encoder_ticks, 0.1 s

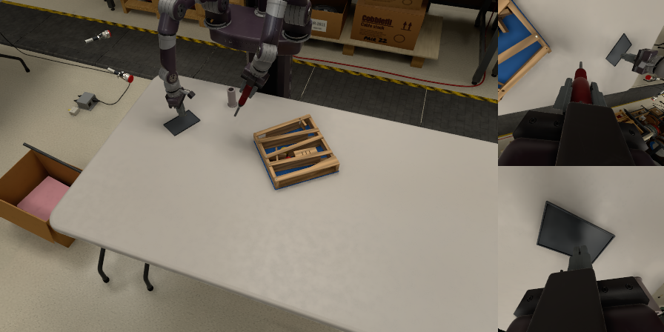R joints 12 49 25 90 18 18 55, 442 -245 53, -1 10 -100, -99 -10 0, 2. L joints -3 20 20 102 35 42 -30, 438 81 262, 0 -38 -92, -10 -92 38, 34. Torso joints 752. Base. Camera 1620 533 1372, -58 -23 -78, -32 95 -4
2180,2609,2335,3069,2254,2252,2675,2,2011,2279,2274,3210,2447,2525,1708,34,752,0,0,2048

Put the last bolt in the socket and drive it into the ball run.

2175,2556,2420,3040,2545,2319,2395,0,2038,2211,2391,3269,2772,2503,1415,25,752,0,0,2048
